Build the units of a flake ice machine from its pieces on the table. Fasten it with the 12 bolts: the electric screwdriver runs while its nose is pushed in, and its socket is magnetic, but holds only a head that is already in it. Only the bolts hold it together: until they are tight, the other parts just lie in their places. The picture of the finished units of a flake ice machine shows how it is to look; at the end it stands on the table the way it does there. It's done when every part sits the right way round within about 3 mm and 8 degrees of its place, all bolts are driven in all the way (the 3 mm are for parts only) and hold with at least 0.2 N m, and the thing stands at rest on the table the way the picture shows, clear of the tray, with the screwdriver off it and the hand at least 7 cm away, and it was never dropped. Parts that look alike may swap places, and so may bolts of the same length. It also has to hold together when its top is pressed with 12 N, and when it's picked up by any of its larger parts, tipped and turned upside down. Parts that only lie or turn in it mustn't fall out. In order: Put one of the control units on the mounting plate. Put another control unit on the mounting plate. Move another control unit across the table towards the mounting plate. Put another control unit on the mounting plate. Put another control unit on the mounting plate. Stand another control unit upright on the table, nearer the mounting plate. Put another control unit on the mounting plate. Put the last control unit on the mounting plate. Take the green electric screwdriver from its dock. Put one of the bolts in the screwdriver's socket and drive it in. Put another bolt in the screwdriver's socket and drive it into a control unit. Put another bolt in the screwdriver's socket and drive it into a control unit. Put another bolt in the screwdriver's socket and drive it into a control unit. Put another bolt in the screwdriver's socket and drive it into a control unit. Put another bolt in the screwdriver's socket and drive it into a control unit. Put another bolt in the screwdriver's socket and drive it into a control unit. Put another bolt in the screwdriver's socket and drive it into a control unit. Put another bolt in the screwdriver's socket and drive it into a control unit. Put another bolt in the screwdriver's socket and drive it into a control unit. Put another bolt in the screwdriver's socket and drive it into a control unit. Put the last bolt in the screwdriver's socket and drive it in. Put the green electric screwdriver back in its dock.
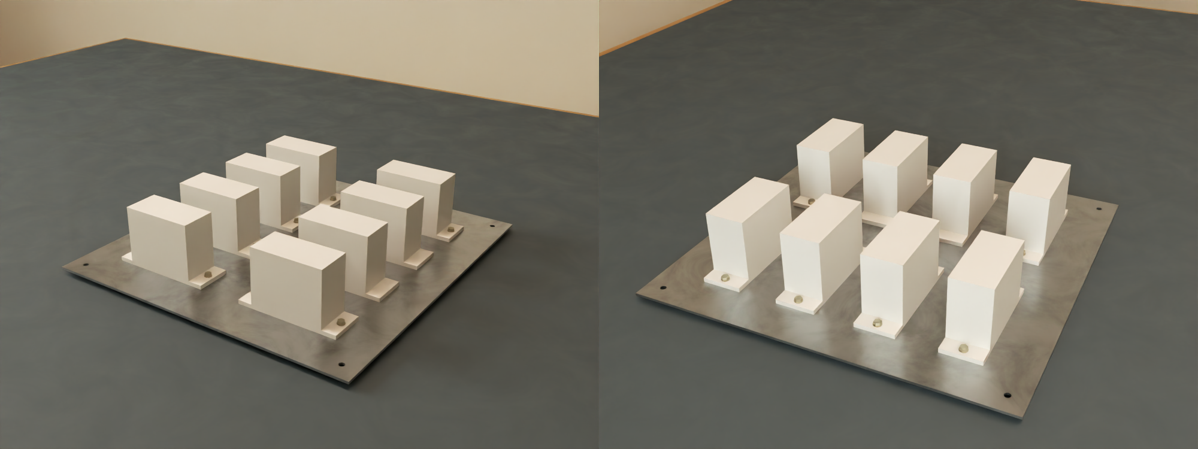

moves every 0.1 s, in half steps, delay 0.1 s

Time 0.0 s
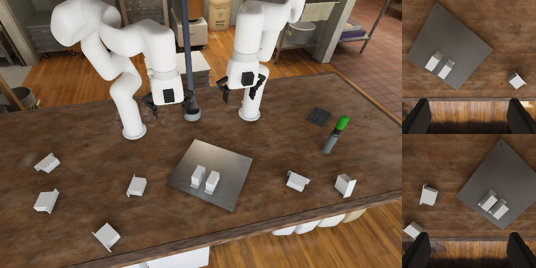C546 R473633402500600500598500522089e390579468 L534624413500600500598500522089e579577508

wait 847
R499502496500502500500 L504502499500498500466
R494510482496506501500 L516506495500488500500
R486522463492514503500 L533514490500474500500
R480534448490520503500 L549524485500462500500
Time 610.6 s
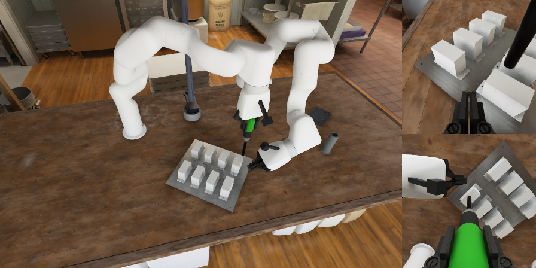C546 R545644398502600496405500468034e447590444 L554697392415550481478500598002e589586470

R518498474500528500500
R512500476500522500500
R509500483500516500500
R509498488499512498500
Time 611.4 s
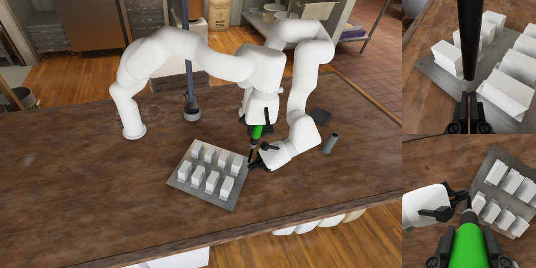C546 R550645391501600495400500494034e455597440 L554697392415550481478500598002e589586470

hold
hold
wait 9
R500502500
R500508500
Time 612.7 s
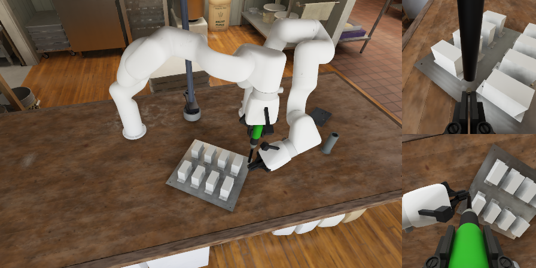C546 R550645391501600495400501495034e455596440 L554697392415550481478500598002e589586470

R500514500
R500518500
R500518500
R500516500
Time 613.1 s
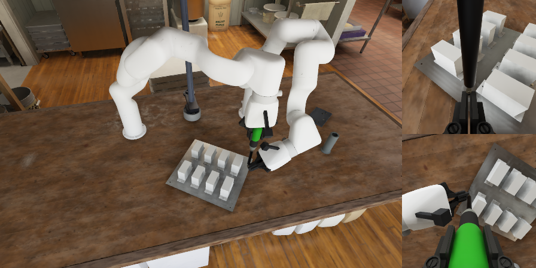C546 R550648391501600495400500495034e454596440 L554697392415550481478500598002e589586470

R500510500
R500506500
R502504499
R500502497
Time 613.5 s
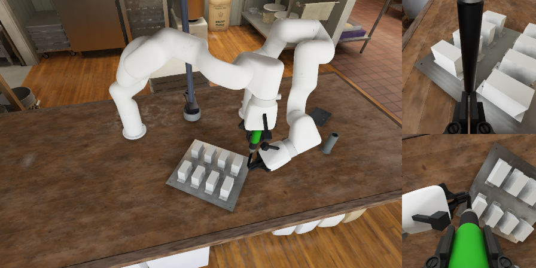C546 R550651391501600495400501495034e454596441 L554697392415550481478500598002e589586470

R502504499
R503500500
R502500503
R499498506
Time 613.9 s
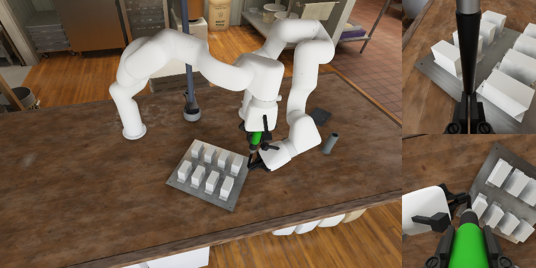C546 R550652391501600495400500495034e454596440 L554697392415550481478500598002e589586470

R495498504
R495498496
R496498495503496500500 L502500499
R500498497501484502500
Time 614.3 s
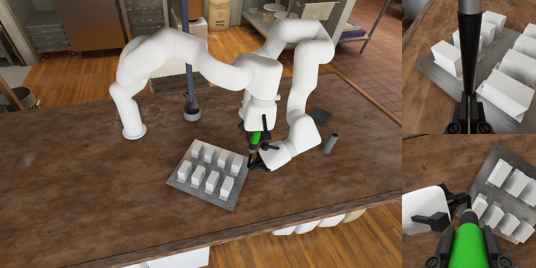C546 R550652391501600495400501494034e453595441 L554697392415550481478500598002e589586470

R502498503498488501500
R501500502498514501500
R500500500500526500500
R500500500501516502500
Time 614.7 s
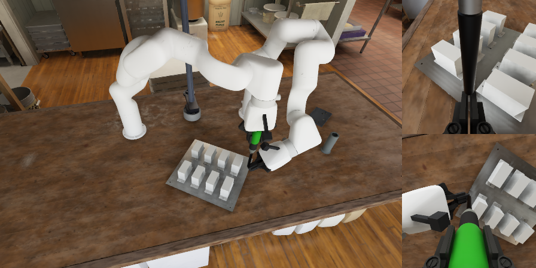C546 R550652391501600495400501496034e453595441 L554697392415550481478500598002e590586470

hold
hold
hold
hold
hold
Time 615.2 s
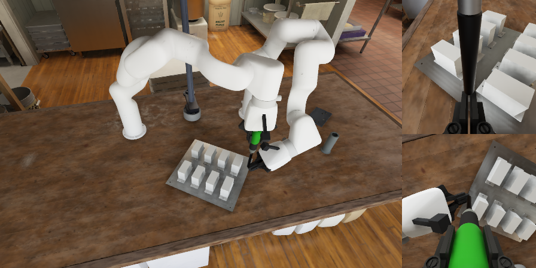C546 R550652391501600495400501500034e454596441 L554697392415550481478500598002e590586470

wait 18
L500500500500500500514
L500500500500500500503
L510500503
L529500508503498500500
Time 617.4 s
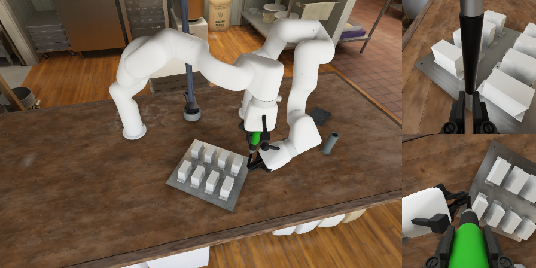C546 R550652391500600495400500500034e454596441 L554697391415550481478500598014e589586470

R500488500 L552494515509490498496
R500470500 L566484530522476496500
R496458501499494498500 L569474540535464496500
R485460507500482500500 L568468551544454498500
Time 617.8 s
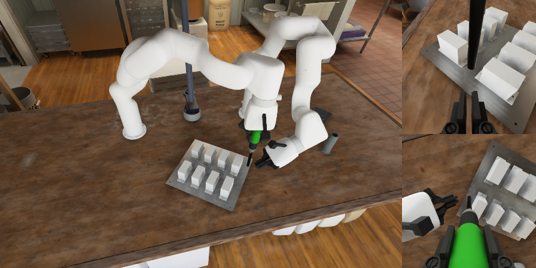C546 R550650391500600495400500500034e455596441 L564696395418553478470493595006e589584475

R477476510500474500500 L563468555550450502500
R473488511500470500500 L559474553548450503500
R472496509500468500500 L554482550545452503500
R472498509500468500500 L554488547542452503500
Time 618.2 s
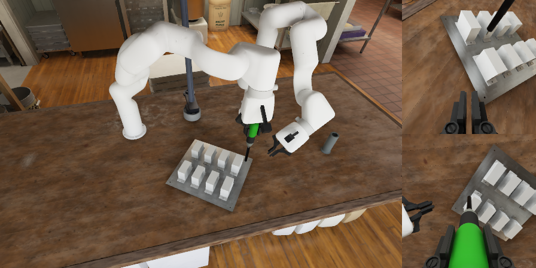C546 R546644393501600495402501482034e450592442 L578689406427562469439463570006e580578489

R473496511502468499500 L551492546538454503500
R473496511500468500500 L552494544535454506500
R472500509500468500500 L552494541533454507500
R473498514501468502500 L548496539531456507500
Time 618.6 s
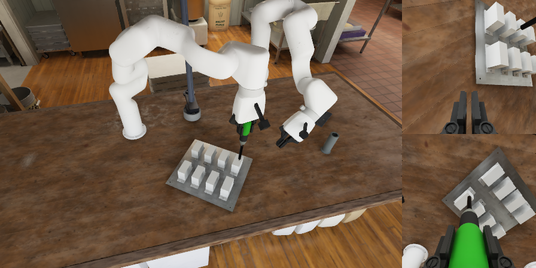C546 R540644395503600496409501458034e442587445 L590687417438569464422445530006e573576499

R470498510501468502500 L546496540529456505500
R473498511500468500500 L542496541528456506500
R472498509500468500500 L545496541529454508500
R473496511500468500500 L545500541527456509500
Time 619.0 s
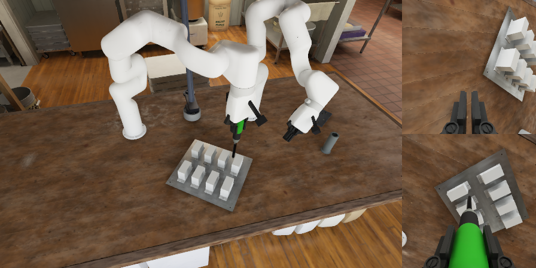C546 R534644397503600497422501437034e436583448 L600686426447575460422439489006e567576505

R472498509500468500500 L546500540525454509500
R473498511500468500500 L546498540525452509500
R471504512501468502500 L546496540525450509500
R471508512500468500500 L546500543525450509500
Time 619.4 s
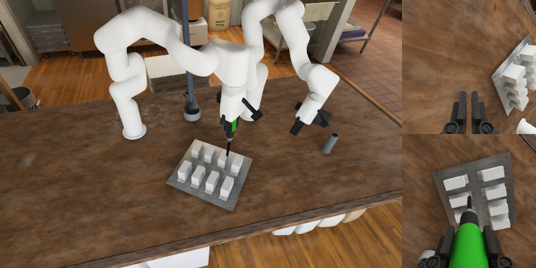C546 R527644400504600498440501420034e431580452 L610686435456579458437439452006e563577508

R475526510500472500500 L550500545523448510500
R485554507500482500500 L551500546523444513500
R490574503501492502500 L552500548523442513500
R496570501 L554502550523440513500
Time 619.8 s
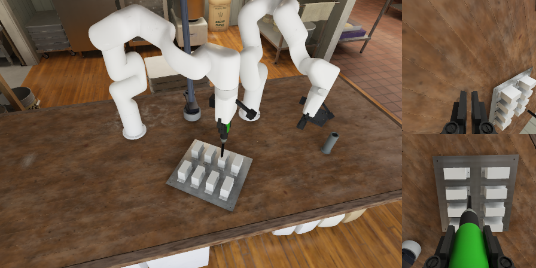C546 R523651402505600498457501410034e427579455 L620686444466583456468446422006e559577509

R500554500 L556502550520438512500e493500485
R498542501 L559500550520436512500
R498528501 L558502549519434515500
R502510499 L559502550517432515500
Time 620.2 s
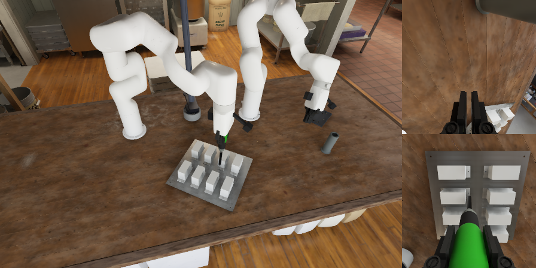C546 R522664402504600499458501409034e428579453 L632686456478587456514458410006e558577506

L559506553517432515500
L561506556515430513500
L563506555514428515500
L564506554511426514500
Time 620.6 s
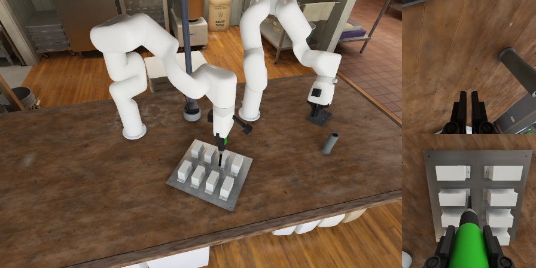C546 R522666402504600499458501409034e428579453 L645687467490591459562473426006e562577504

L560508552508428514500
L560506555507428512500
L561508556507426512500
L564516557504424512500
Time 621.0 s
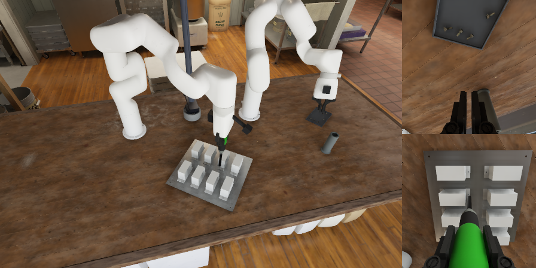C546 R522666402504600499458501409034e428579453 L659688479502593463594486470006e568576502

L561526556501426512500
L560530552500430510500
L556530546502436509500
L546528540501444507500
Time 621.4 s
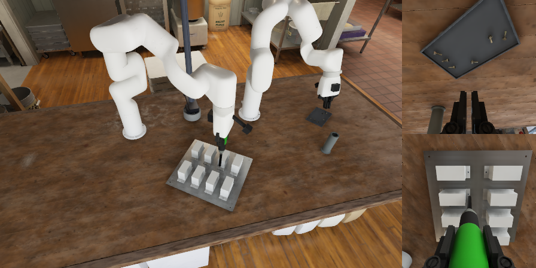C546 R522666402504600499458501409034e428579453 L673693491512594468597495525006e580577503

L534528534499456506500
L523530523500470503500
L510526510500486500500
hold
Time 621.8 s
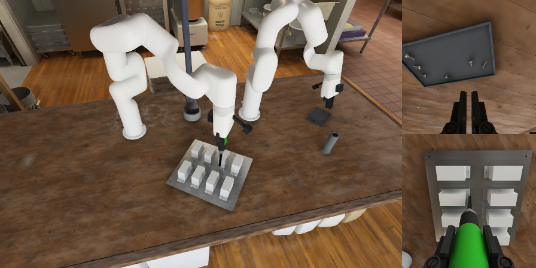C546 R522666402504600499458501409034e428579453 L681700499518595473583500555006e589578503

L500502500500498500500
hold
hold
L500500500
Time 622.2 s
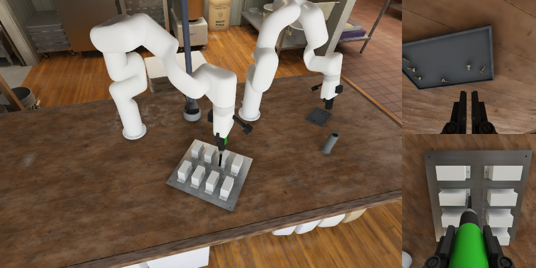C546 R522666402504600499458501409034e428579453 L681701499518595473582500557006e591579503

hold
hold
hold
hold
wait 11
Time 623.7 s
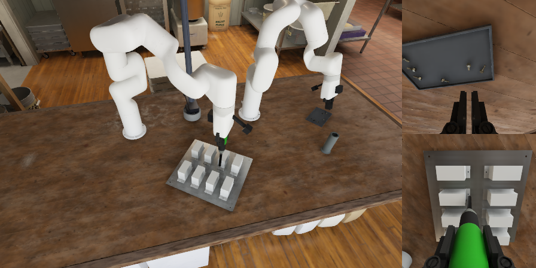C546 R522666402504600499458501409034e428579453 L681701499518595473582500557006e591579503

hold
hold
hold
hold
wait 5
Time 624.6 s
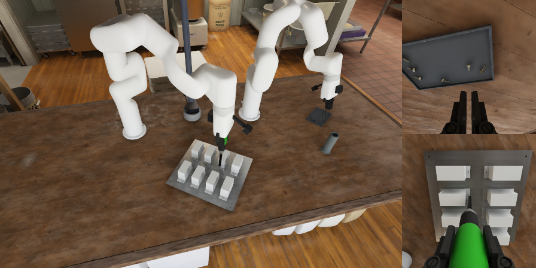C546 R522666402504600499458501409034e428579453 L681701499518595473582500557006e591579503

hold
hold
hold
hold
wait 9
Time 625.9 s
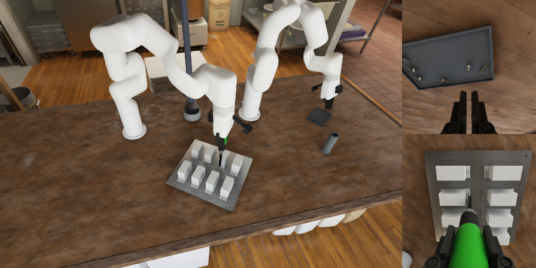C546 R522666402504600499458501409034e428579453 L681701499518595473582500557006e591579503

hold
hold
hold
hold
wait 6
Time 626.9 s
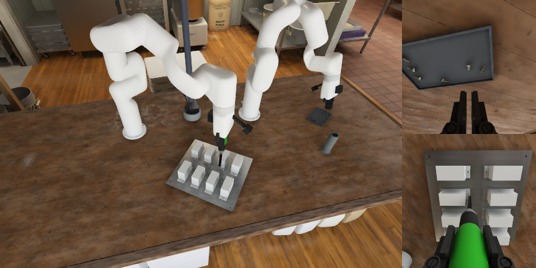C546 R522666402504600499458501409034e428579453 L681701499518595473582500557006e591579503

hold
hold
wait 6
L500502500
R501500502 L502508499
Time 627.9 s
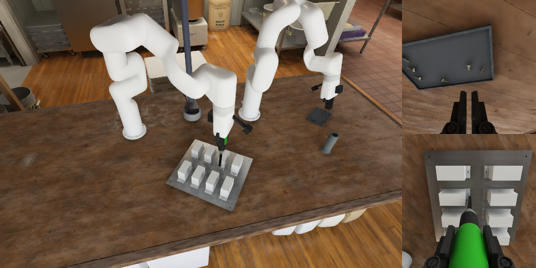C546 R522666402504600499458501409034e428579453 L681701499518595473582500557006e591579503

R502502503 L502518499
R504506505 L502526499
R504508505 L502532499
R501508502 L500532500
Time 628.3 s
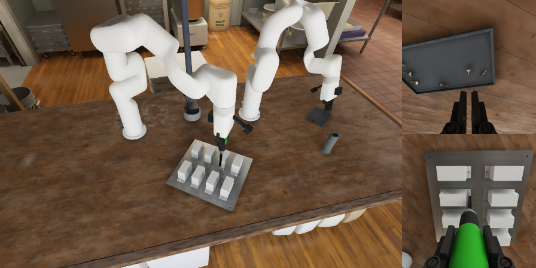C546 R522666402504600499458501409034e429580453 L681705499518595473582500557006e594580503

R500508500 L500528500500498500500
R499506498 L500520500
R499506498 L499518498
R499506498 L500510500
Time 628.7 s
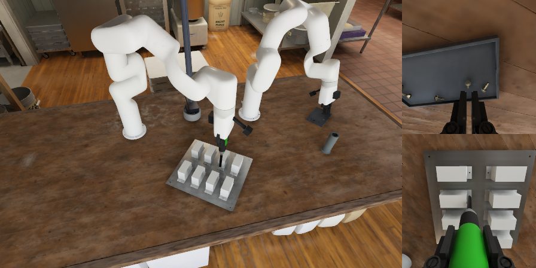C546 R523668402504600499458501409034e429580453 L681711499518595473581501558006e599581503

R500506500 L499506498
R499502498 L500504497
hold
R500498497 L500502500
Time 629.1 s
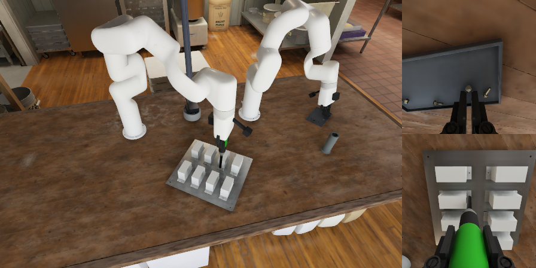C546 R523670402505600499458501409034e429580452 L681712499518595473581501558006e601582503

R504498499
R502500503
R501498507
R498496504
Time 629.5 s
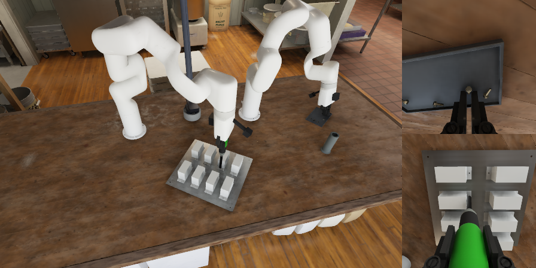C546 R523670402504600499457501410034e430580452 L681713499518595474581500558006e601582503

R496498501
R497500500
R502500499
R502502499
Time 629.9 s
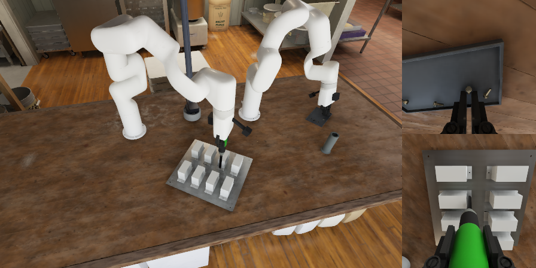C546 R522670403505600498458501409034e429580453 L681713499518595474581500558006e601582503

hold
hold
hold
hold
hold
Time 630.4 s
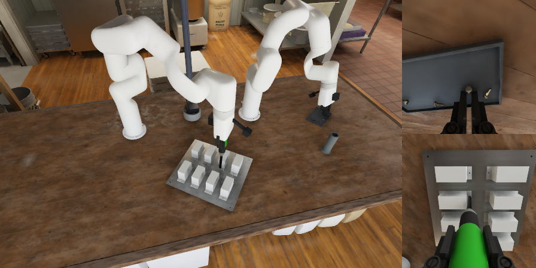C546 R523670402505600499458501409034e429580452 L681713499518595473581500558006e601582503

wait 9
L500500500
L498500501
hold
L500500503
L501502502
hold
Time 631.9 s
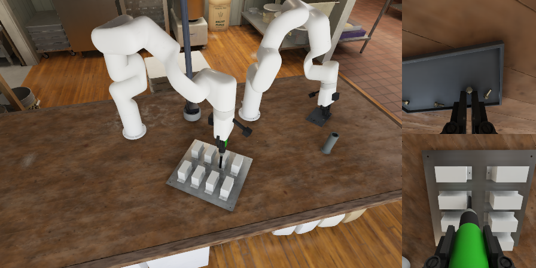C546 R523670402505600499458501409034e429580452 L681713499518595473581501558006e600582503

R500498500 L500502500
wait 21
L500502500500500500495
R500500500
R500504500
R501506502
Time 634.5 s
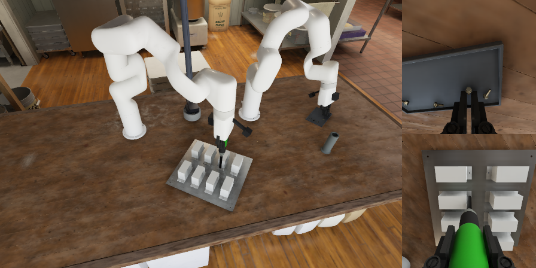C546 R523670402505600499458501409034e430580452 L681713499518595473581500558005e601582503

R503504500
R501504502
R494504502
R494504499
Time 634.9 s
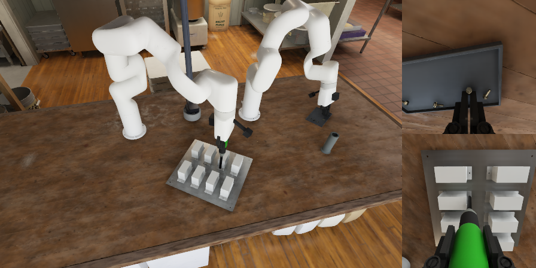C546 R523671402504600499458501409034e430580452 L681713499518595474581500558002e601582503

R498504494
R504504495
R503504500
hold
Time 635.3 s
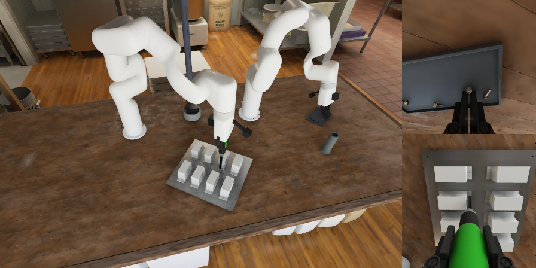C546 R523671402504600500458501409034e430580452 L681713499518595474581500558002e601582503

R501504502
hold
hold
hold
L499498498
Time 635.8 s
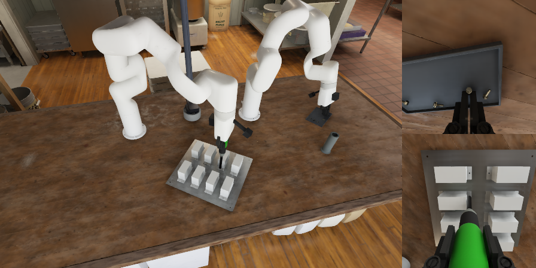C546 R523671402504600499458501409034e430580452 L681713499518595474581500558002e601582503

R500506500 L499480498500502500500
R497510500 L495458496500506497500
R497512500 L481442482501526494500
R497512500 L456444463501548494500
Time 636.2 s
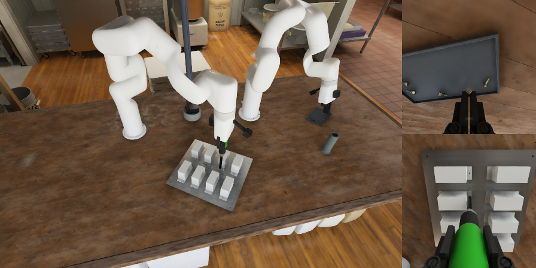C546 R523671402504600499458501409034e430580452 L680707498519594473584499555002e596580503

L442448449501564492500
L435460442498572491500
L432470441497574490500
R500512500 L430476443496576488500
